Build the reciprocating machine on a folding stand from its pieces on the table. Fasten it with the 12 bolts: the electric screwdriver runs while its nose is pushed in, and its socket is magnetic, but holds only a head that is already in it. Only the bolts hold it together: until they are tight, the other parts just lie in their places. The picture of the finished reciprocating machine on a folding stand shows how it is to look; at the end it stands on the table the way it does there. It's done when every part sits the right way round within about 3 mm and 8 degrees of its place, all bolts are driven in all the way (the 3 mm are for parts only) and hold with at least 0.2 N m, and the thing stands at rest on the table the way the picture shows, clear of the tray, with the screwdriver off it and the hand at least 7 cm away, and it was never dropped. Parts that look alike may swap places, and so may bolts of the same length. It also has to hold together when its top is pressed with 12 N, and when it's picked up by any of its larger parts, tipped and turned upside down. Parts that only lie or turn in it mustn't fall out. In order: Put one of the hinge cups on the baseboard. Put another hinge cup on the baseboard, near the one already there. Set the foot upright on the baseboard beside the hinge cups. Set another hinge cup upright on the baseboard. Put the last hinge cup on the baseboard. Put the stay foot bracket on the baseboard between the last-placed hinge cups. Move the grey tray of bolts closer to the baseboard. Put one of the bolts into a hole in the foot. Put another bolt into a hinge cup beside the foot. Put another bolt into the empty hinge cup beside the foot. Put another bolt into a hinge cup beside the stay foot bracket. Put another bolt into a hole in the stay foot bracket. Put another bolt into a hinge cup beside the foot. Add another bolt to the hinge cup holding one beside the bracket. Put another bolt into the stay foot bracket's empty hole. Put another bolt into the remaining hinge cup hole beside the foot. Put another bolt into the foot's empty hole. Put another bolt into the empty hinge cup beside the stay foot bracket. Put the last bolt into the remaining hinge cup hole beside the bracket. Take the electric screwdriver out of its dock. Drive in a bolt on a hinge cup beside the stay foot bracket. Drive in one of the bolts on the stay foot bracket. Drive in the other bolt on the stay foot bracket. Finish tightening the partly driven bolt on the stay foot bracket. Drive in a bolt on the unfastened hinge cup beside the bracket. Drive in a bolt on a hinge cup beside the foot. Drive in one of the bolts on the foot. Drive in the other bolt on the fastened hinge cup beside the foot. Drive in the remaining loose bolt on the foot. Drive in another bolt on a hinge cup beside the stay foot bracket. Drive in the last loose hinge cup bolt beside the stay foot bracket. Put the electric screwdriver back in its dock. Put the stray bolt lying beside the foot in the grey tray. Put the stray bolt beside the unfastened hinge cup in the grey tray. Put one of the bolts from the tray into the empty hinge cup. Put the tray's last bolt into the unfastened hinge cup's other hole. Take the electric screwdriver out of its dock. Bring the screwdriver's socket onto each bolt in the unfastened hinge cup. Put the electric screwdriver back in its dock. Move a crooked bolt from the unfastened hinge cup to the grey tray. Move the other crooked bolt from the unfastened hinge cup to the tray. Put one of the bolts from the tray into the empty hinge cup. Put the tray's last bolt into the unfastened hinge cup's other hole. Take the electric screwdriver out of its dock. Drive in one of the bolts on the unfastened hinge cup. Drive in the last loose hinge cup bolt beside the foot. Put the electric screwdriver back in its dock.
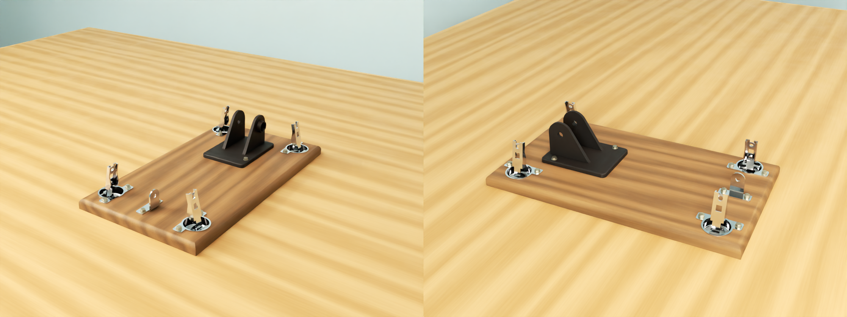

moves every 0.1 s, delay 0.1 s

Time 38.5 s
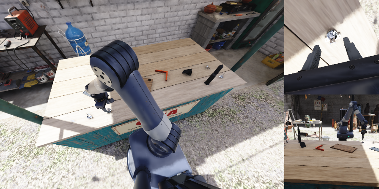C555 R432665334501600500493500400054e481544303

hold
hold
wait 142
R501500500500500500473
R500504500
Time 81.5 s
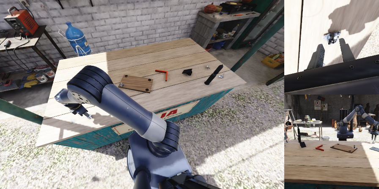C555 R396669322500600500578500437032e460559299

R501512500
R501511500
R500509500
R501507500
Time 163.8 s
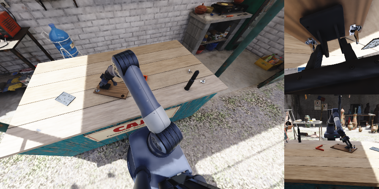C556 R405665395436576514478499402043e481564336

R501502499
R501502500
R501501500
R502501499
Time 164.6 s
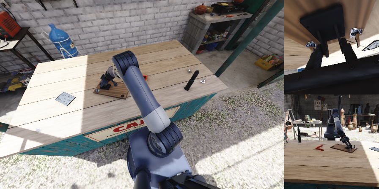C556 R405667395437576514478499402043e480565337

R500502499
R500503499
hold
hold
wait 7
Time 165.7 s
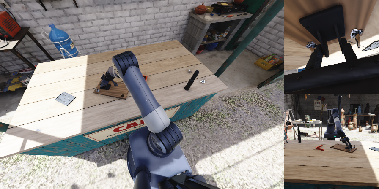C556 R405667395437576514478499402043e480566337

hold
hold
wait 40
R500502499500500500514
R500502499500500500509
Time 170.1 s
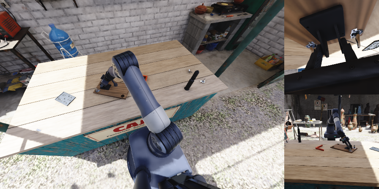C556 R405667395436576514478499402043e480566337

hold
hold
hold
R502497500
R503495499
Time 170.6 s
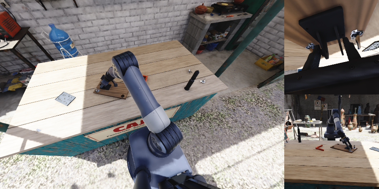C556 R405668395436576514478499402052e480566337

R503493499
R504492498
R505491498
R506488498
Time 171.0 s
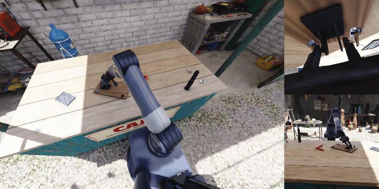C556 R407665395436576514478499402052e481564336

R507485498
R510483498
R516479500500501500500
R523475502500504501500
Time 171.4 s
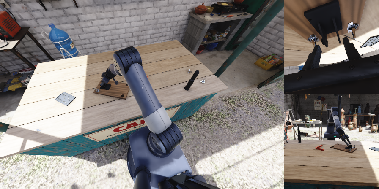C556 R410659394436576514478499403052e484560334

R531475503496508502500
R536477504492511502500
R536481505490513503500
R534484505489514504505
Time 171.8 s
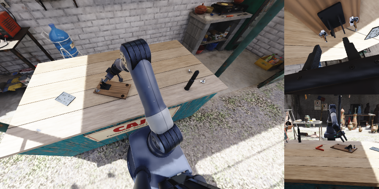C556 R423648396436575517465491407052e492551331

R531487504488514504500
R530488504488514504500
R528489504488513504497
R528489504488513504500
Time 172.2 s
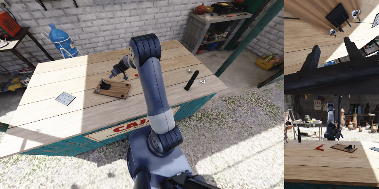C556 R436643399436575517447473420055e500546329

R528490504488513504500
R526490503488513504500
R526491504488514504500
R526491504488514504500
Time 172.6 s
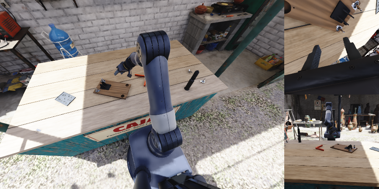C556 R448639401435574516435456438054e507543328

R526491504488513505500
R526492504488513505500
R525493504488513505500
R525492504488513505500
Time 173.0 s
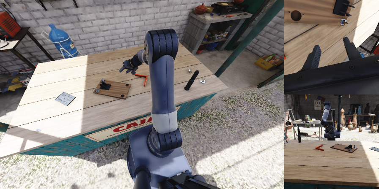C556 R459635403433572516428442462054e513541328

R524492504488513505500
R524492504488513505500
R525493504488513505500
R525493504488513505500
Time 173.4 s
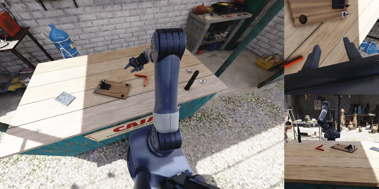C556 R470632405431570517428432489054e518540328

R525493503488513505500
R525493503488513505500
R524493504488512506500
R524494504488512506500
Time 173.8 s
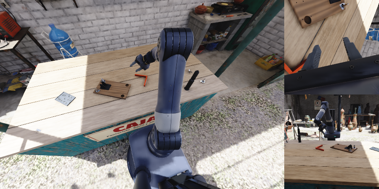C555 R483628406429568518434427517054e525539326

R525494504488513506500
R525494504488512506500
R525494503488512506500
R525494504487512506500
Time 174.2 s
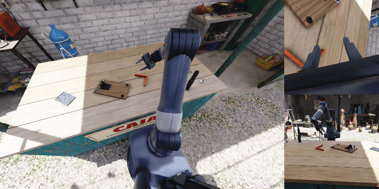C555 R493626408426565519447427542054e530540327

R525492504487512506500
R526493504487512506500
R525494504488512506500
R525494504488512507500
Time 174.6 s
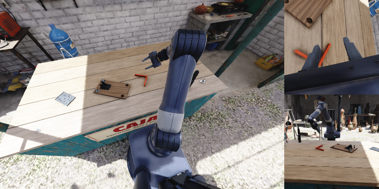C555 R505623410424562521463433564054e536541327

R526494504488512507500
R526494504487511507500
R526494504487511507500
R527494505487511507500
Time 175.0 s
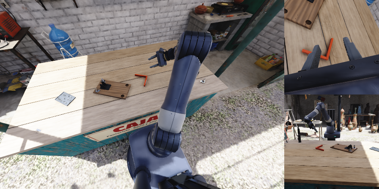C555 R516621412422558523482444581054e541543328

R528495505487511507500
R528495505488511507500
R529495505487511507500
R530494505487511507500
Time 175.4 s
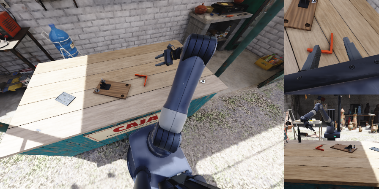C555 R528619415420554525502461592054e548546330

R531495505487511507500
R532495505487511508500
R533495506487510508500
R534495506487510507500
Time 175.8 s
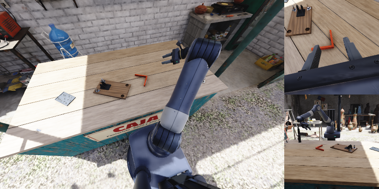C555 R542617417418550528521482596054e555550332

R534496506488510507500
R534497506489509506500
R531498506491507505500
R526500505494506504500
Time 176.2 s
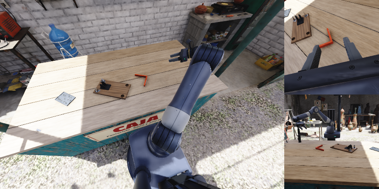C555 R557616420417548530535502594054e563557334

R520503503496505502500
R513504501
R505502500500501500500
hold
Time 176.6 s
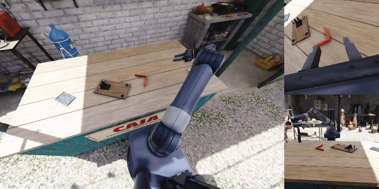C555 R565617422418547532540508591054e568562336

hold
hold
R500499499
B500495500
B500486500
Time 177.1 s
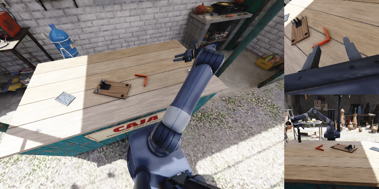C555 R565617422418547532540507591054e568563335

B500474500
B500462500
B500453500
B500445500
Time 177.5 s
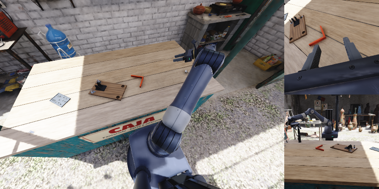C555 R570618422418547532540507592054e571564335

B500440500
B500437499
B500436499
B500436500
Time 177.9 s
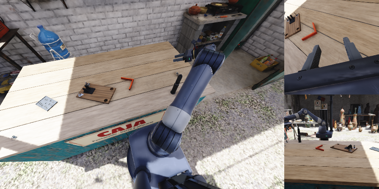C555 R570617422418547533540507591054e569562334

B500441500
B500446500
B500455500
B500466500
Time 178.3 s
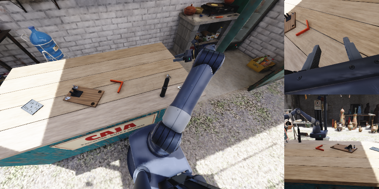C556 R568614419417547532539508592054e569560332

B500476500
B500487500
hold
hold
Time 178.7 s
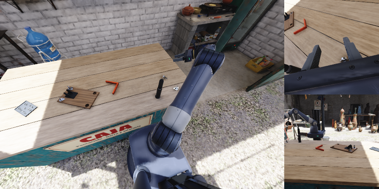C555 R564618422417547531539508592054e567563336

hold
hold
hold
hold
